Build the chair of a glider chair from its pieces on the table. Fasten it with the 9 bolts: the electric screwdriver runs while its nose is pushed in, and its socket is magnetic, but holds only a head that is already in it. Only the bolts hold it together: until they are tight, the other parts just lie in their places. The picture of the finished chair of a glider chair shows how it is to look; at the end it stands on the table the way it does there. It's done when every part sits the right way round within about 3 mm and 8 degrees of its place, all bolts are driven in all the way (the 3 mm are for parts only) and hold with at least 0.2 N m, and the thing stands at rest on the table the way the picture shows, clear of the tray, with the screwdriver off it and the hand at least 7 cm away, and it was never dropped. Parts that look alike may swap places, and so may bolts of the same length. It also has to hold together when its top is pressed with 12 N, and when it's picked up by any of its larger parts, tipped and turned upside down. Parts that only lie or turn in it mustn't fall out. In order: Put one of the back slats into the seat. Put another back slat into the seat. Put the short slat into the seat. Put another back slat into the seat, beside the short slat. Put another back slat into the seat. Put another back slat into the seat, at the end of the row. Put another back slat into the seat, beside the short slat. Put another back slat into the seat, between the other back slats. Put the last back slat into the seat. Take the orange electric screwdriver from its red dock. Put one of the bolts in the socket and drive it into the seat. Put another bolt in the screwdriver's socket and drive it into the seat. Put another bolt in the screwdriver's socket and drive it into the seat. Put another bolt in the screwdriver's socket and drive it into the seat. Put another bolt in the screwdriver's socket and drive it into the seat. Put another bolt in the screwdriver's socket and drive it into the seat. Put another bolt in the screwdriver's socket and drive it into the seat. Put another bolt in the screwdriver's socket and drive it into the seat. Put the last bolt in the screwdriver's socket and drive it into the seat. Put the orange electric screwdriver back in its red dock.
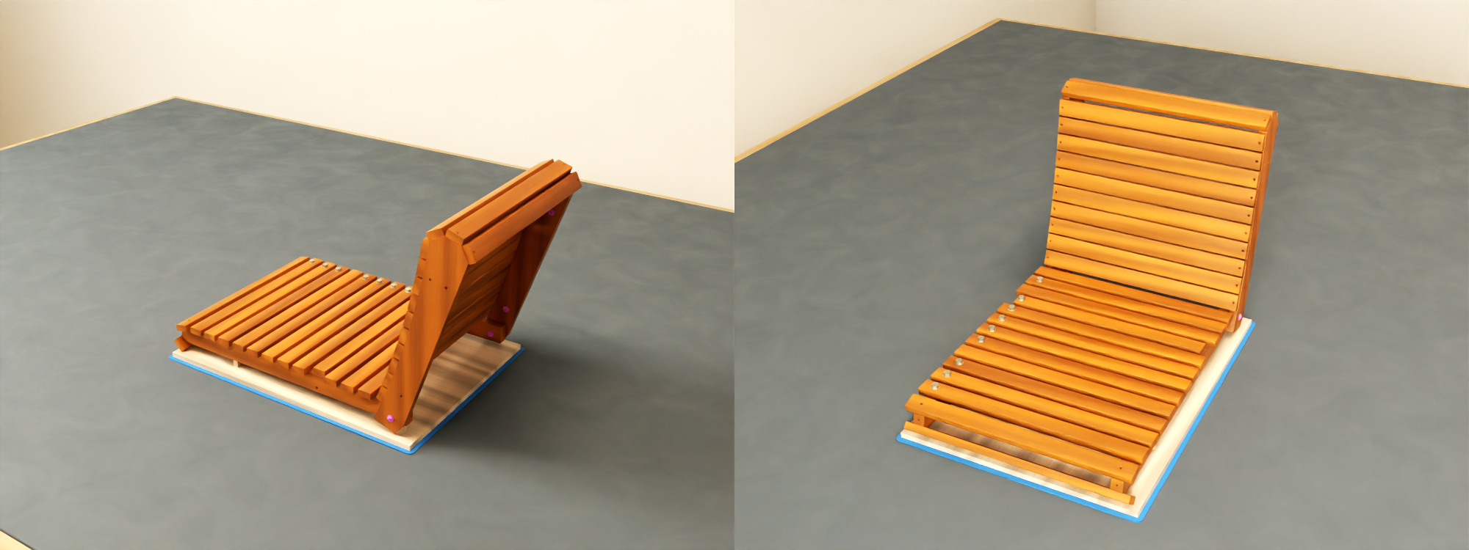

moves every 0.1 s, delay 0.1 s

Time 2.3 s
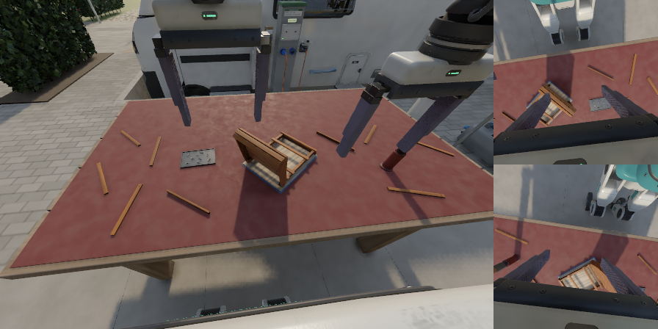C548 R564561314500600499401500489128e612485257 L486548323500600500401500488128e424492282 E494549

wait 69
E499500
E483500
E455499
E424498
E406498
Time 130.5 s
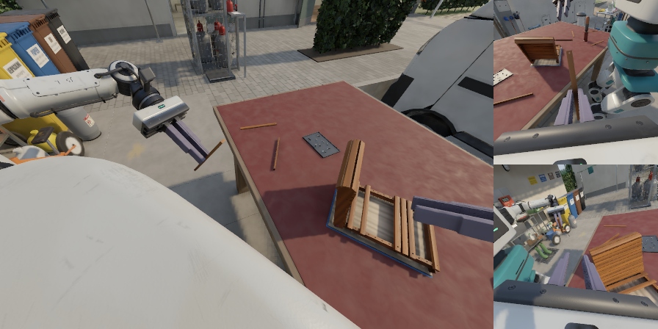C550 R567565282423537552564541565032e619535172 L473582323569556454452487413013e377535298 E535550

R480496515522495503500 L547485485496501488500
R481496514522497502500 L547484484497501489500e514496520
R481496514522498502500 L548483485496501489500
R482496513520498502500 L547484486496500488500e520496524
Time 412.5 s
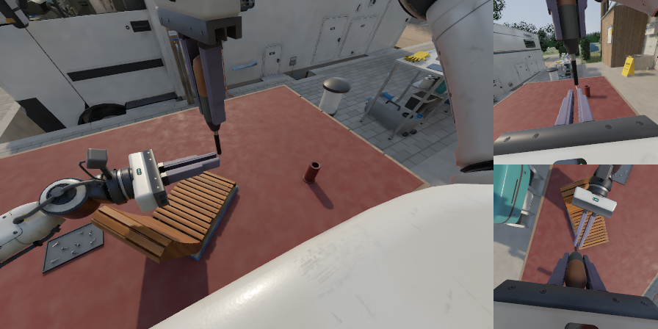C550 R481545319499600500435500576034e554498320 L478576319585518550551495414011e376560225 E475550

R501505505500504500500 L465499503475495497500
R501514508500507500500 L461505502472492496500
R502522509500509500500 L461509500470491497500
R502527509500510500500 L462510497469490497500
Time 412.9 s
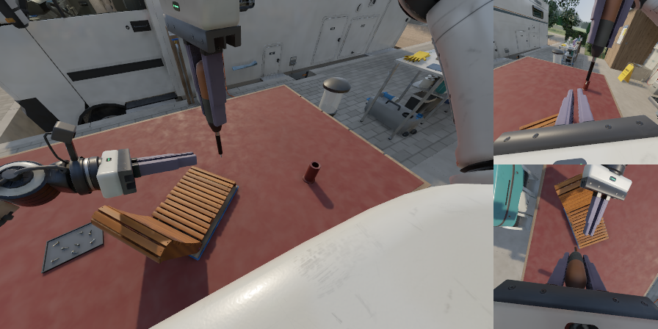C550 R482551322499600500442500582034e555500321 L461577319581534547559457431011e371545222 E475550

R502529509500510500500 L461512495470488497500
R502531509500510500500 L461516492470487497500
R501531509500510500500 L461517490471486498500e497478491
R501531509500510500500 L461517490472484498500
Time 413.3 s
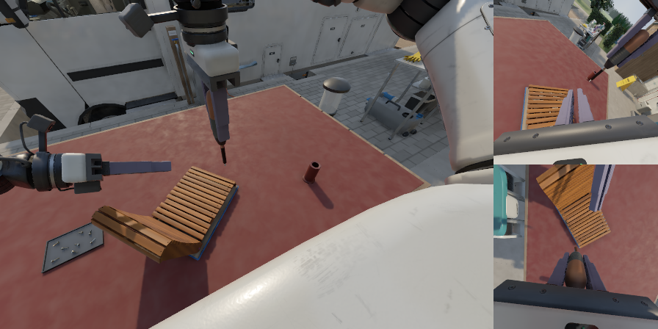C550 R483563326500600500454500589034e557504323 L446583317575549544565433464011e370537218 E475550

R501531508500510500500 L461518489472483498503
R502532508500511500500 L462519488472482499500
R502531508500511500500 L462518488474481500500
R502531507500510500500 L463518487475480500496
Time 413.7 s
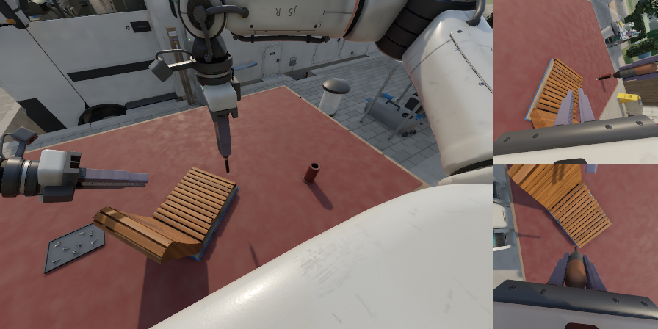C550 R483579329500600500469500595034e558511326 L429592312566565539566426512014e369531214 E475550

R501530506500510500500 L462519486475479500500e501485497
R502528506500509500500 L462520485476478501500
R502524505500508500500 L462519484477477501500
R501519503500506500500e500505501 L463519484478476502500e500496497
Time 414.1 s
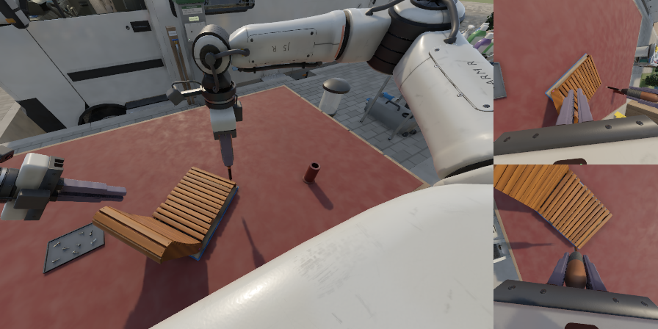C550 R484593332500600499484501599034e558518328 L410601304553579531552441562009e369525212 E475550

R500513502 L463520484479475502500e500501497
R500506501501501500500 L463520484480475503500e499504497
R500502500 L463520483481474504500
L464520482482473504500e499503497
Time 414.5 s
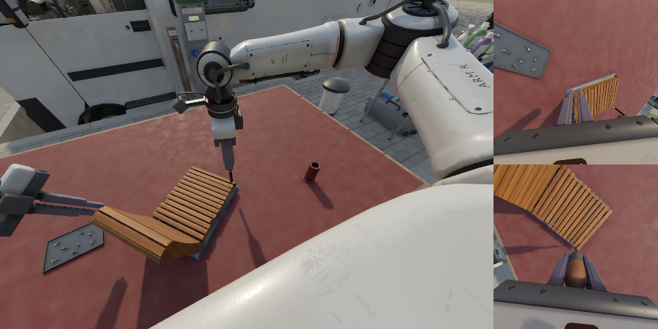C550 R484597333500600500487500599034e558519328 L396608298541588525528462588009e369525210 E475550

L465521481483472505500
L466521480484472505500e499507495
L467520479486471506500
L468521477487471507500e499508493
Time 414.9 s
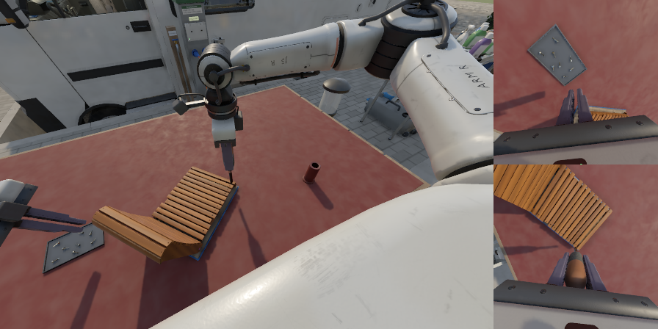C550 R484597333500600500487500599034e558518328 L381617290526595516489487599009e368527209 E475550

L470520476488471507500
L473521474489472507500e499509492
Re500496500 L477519477491475508500
L483518481494480507500e499505495
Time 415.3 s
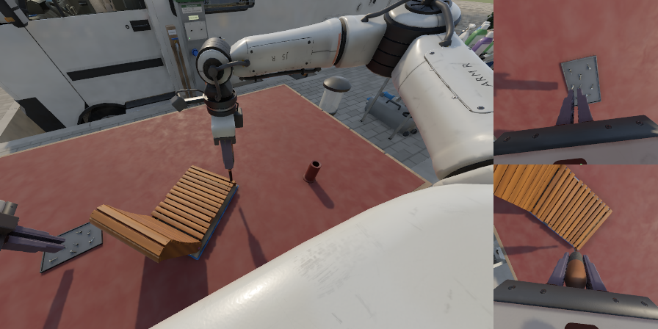C550 R484595333500600500487500599034e558518328 L367626278509599506446500584009e368529205 E475550

L490514488497486505500
L495511491498493502500
L499504497499498501500
L500502499
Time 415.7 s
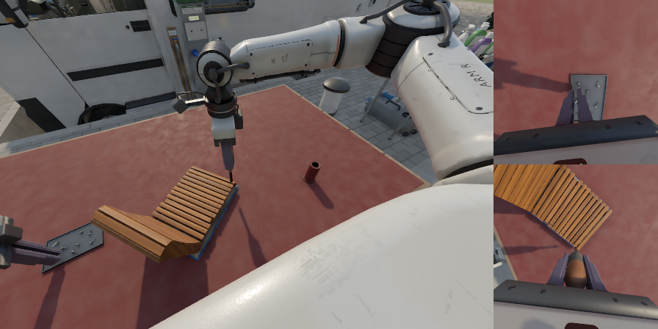C550 R484596333500600500487500599034e558518328 L365630274504600503435500576009e368531204 E475550

L500500500500500500500
L500500500
hold
hold
hold
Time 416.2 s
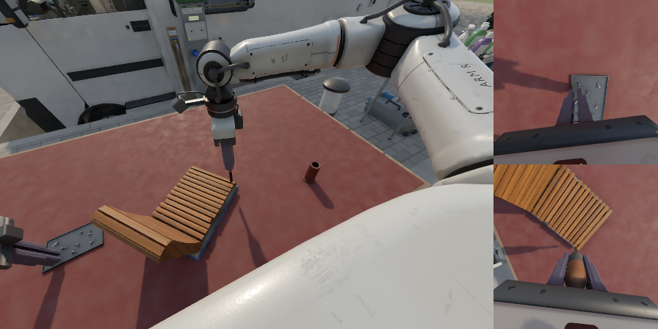C550 R484596333500600500487500599034e558518328 L365631274504600503435500576009e368531204 E475550

hold
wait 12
R495501500
R489504500
R491505500
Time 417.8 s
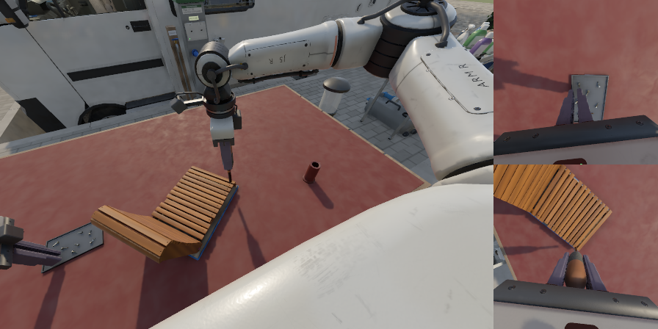C550 R483596333500600500487500599034e557518328 L365631274504600503435500576009e368531204 E475550

R496503500
R500502500
R500502500
R500503500
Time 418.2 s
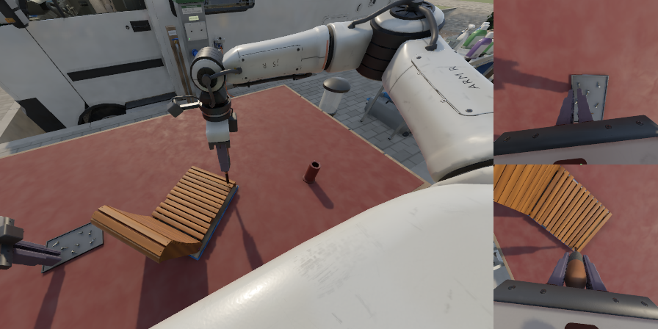C550 R481598333500600500487500599034e555519328 L365631274504600503435500576009e368531204 E475550

R500503499
hold
R500503500
hold
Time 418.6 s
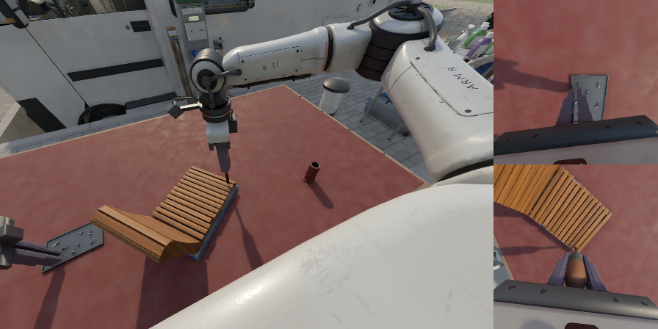C550 R481599333500600501487499599034e554520328 L365631274504600503435500576009e368531204 E475550

hold
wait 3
R500499500
R501497500
R502497499
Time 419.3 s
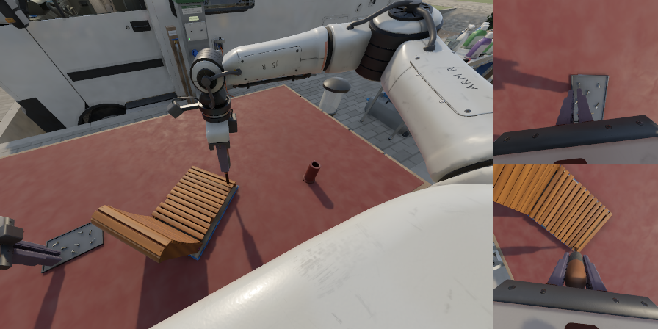C550 R481598333500600500487500599034e554519328 L365631274504600503435500576009e368531204 E475550

R502497499
R502497499
R503499499
R502501499
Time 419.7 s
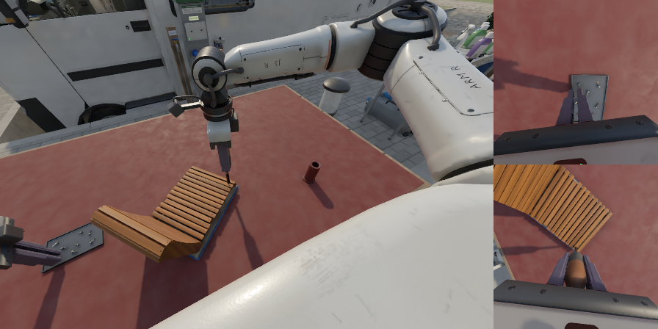C550 R482598333500600500487500599034e556519328 L365631274504600503435500576009e368531204 E475550

R500502499
R499503499
R499503500
R500502500
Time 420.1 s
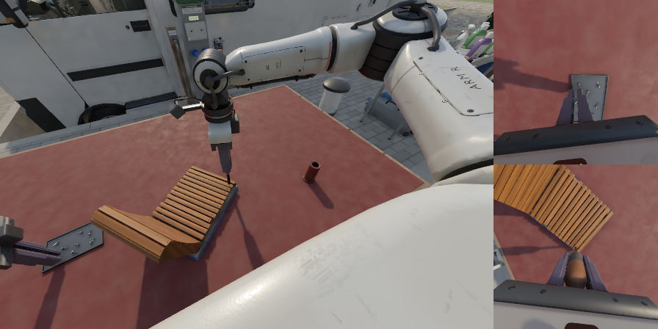C550 R482599332500600500487500599034e556520328 L365631274504600503435500576009e368531204 E475550

hold
hold
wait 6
R500500500
R501502500
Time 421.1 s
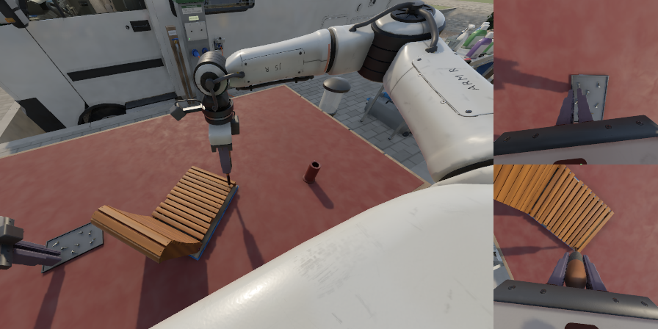C550 R482600332500600500487500599034e556520328 L365631274504600503435500576009e368531204 E475550

R501504500
R501504499
R501506499
R501507500
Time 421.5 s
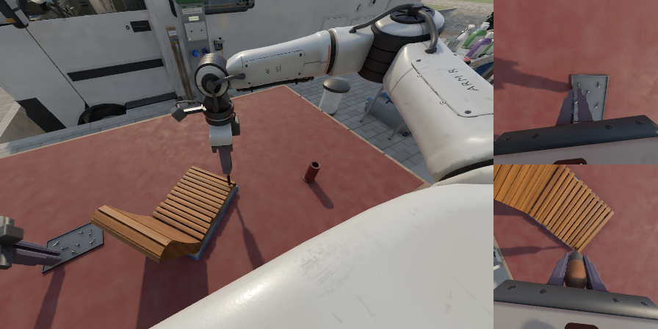C550 R482600332500600501487499599034e556520328 L365631274504600503435500576009e368531204 E475550

R501506500
hold
hold
R501504500
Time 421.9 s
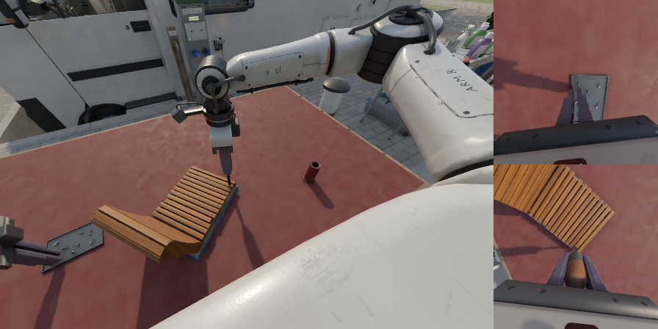C550 R482601332500600501487499599034e556521328 L365631274504600503435500576009e368531204 E475550

hold
hold
R501505499
hold
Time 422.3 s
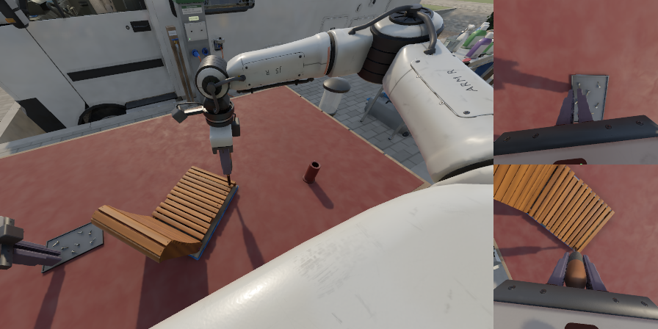C550 R482601332500600501487499599034e556521328 L365631274504600503435500576009e368531204 E475550

hold
hold
R500505499
hold
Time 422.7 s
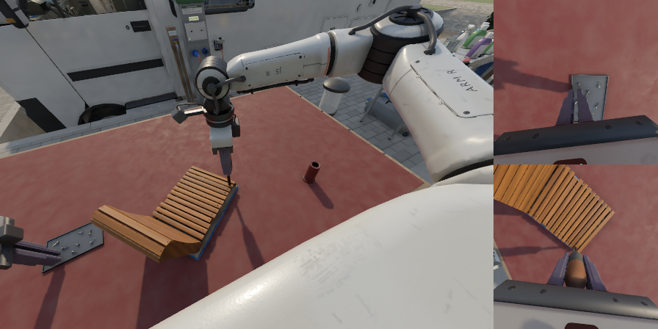C550 R482601332500600501487499599034e556521328 L365631274504600503435500576009e368531204 E475550

hold
hold
R501504499
hold
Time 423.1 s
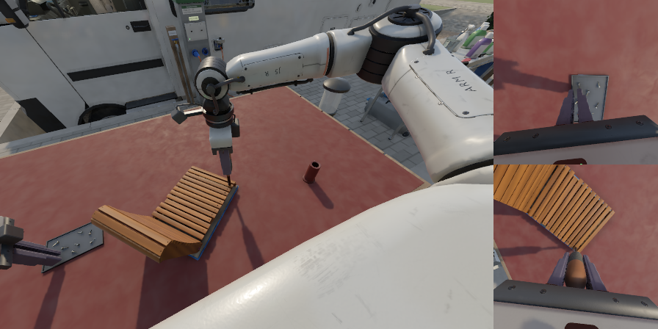C550 R482602332500600501487499599034e556521328 L365631274504600503435500576009e368531204 E475550

hold
hold
hold
R501504499
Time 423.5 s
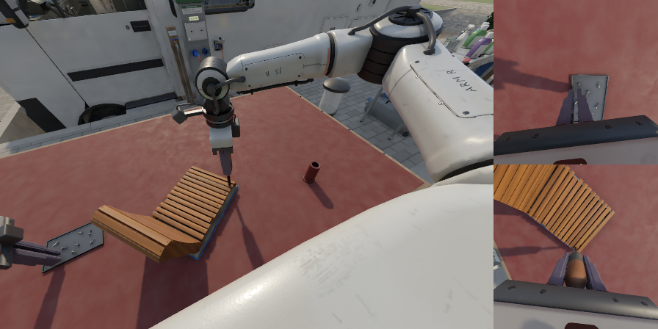C550 R482602332500600501487499599034e556521328 L365631274504600503435500576009e368531204 E475550

hold
hold
hold
R501504499
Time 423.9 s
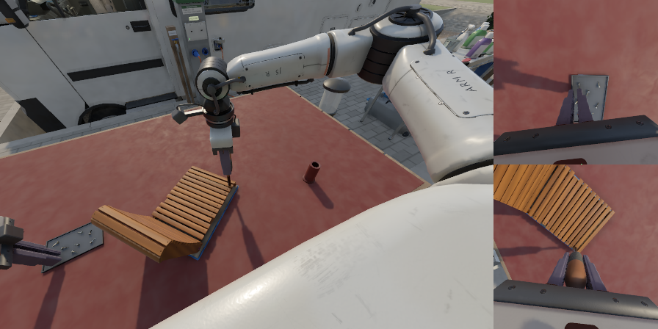C550 R482602332500600501487499599034e556521328 L365631274504600503435500576009e368531204 E475550

hold
hold
hold
R501504499
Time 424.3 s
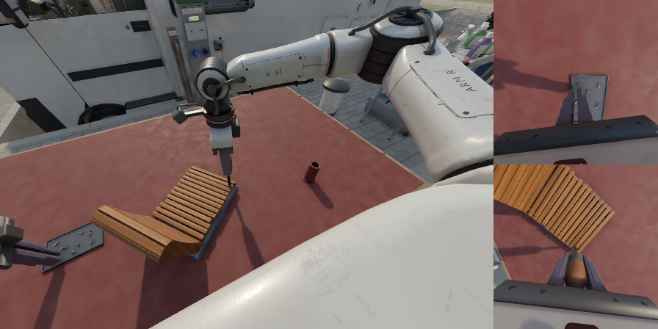C550 R482602332500600501487499599034e556521328 L365631274504600503435500576009e368531204 E475550

hold
hold
R501505500
hold
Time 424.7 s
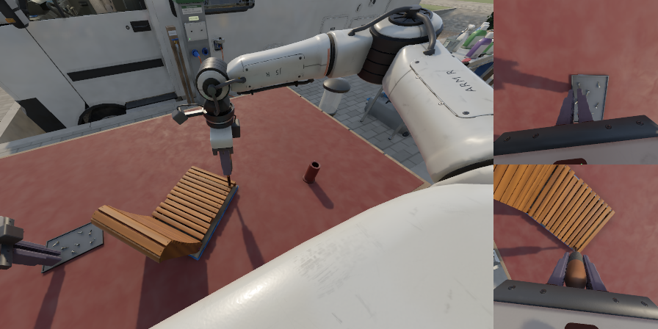C550 R482602332499600501487499599034e556521328 L365631274504600503435500576009e368531204 E475550

hold
hold
R501504499
hold
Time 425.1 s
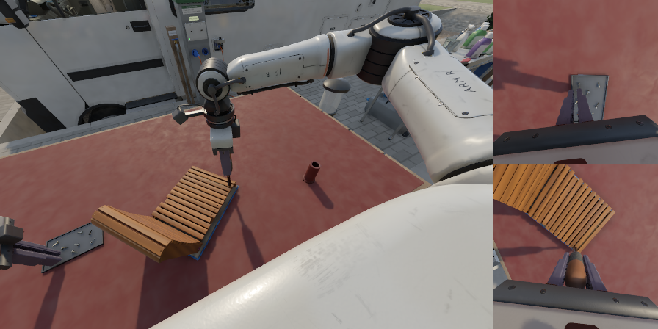C550 R482602332499600501487499599034e556521329 L365631274504600503435500576009e368531204 E475550

R501505499
hold
R501505499
hold
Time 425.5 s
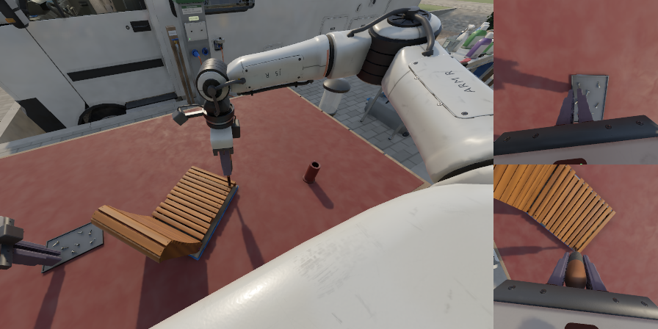C550 R482602332500600501486499599033e556521329 L365631274504600503435500576009e368531204 E475550

hold
hold
R501505499
hold
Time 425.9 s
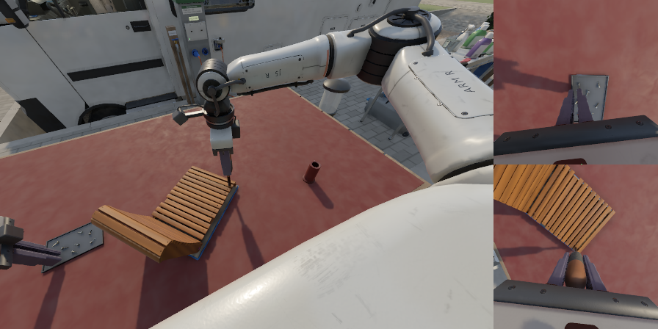C550 R482603332500600501487499599033e556521329 L365631274504600503435500576009e368531204 E475550

hold
hold
hold
hold
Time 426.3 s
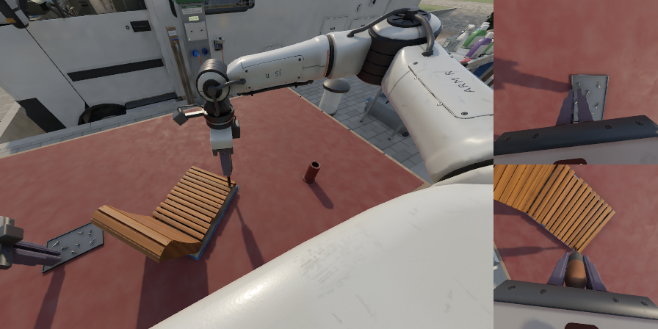C550 R482603332500600501487499599033e556521329 L365631274504600503435500576009e368531204 E475550

hold
hold
hold
hold
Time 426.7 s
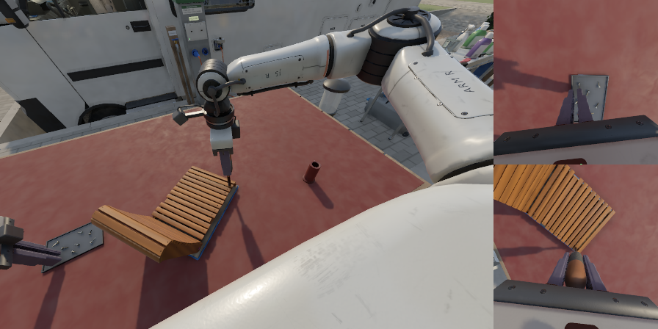C550 R482603332500600501487499599033e556521329 L365631274504600503435500576009e368531204 E475550

hold
hold
hold
hold
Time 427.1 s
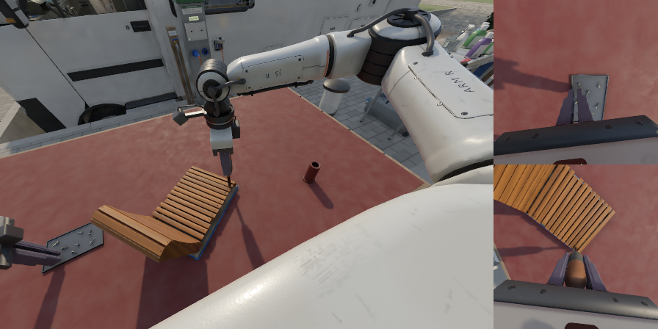C550 R482603332500600501487499599033e556521329 L365631274504600503435500576009e368531204 E475550

hold
hold
hold
hold
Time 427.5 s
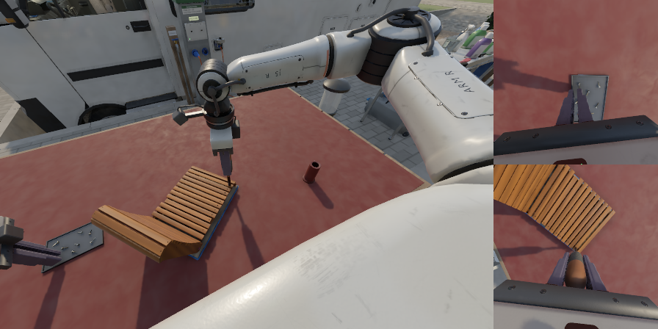C550 R482603332500600501487499599033e556521329 L365631274504600503435500576009e368531204 E475550

hold
hold
hold
hold
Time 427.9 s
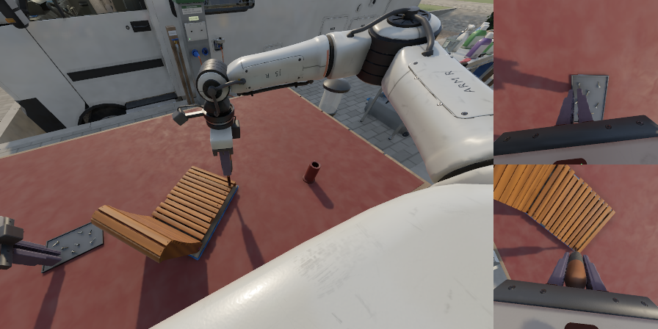C550 R482603332500600501487499599033e556521329 L365631274504600503435500576009e368531204 E475550

hold
hold
hold
hold
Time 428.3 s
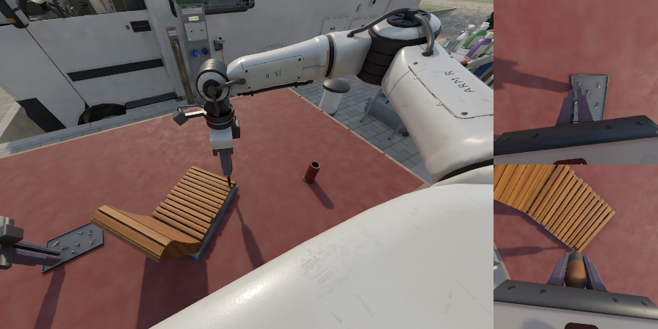C550 R482603332500600501487499599033e556521329 L365631274504600503435500576009e368531204 E475550

hold
hold
hold
hold
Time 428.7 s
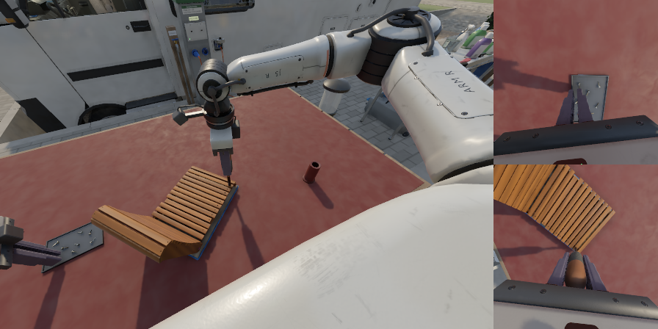C550 R482603332500600501487499599033e556521329 L365631274504600503435500576009e368531204 E475550

hold
hold
hold
hold
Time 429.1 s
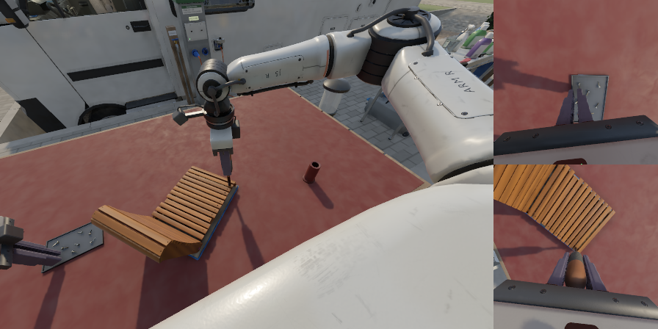C550 R482603332500600501487499599033e556521329 L365631274504600503435500576009e368531204 E475550

hold
hold
hold
hold
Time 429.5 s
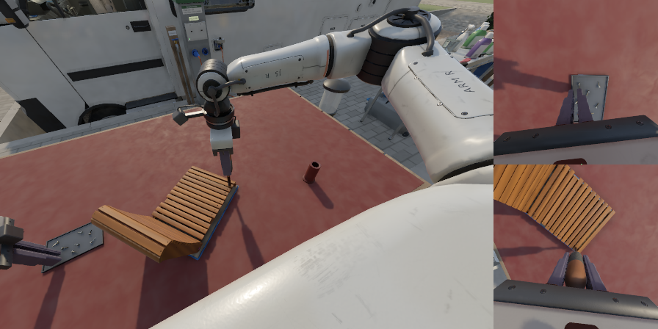C550 R482603332500600501487499599033e556521329 L365631274504600503435500576009e368531204 E475550

hold
hold
hold
hold
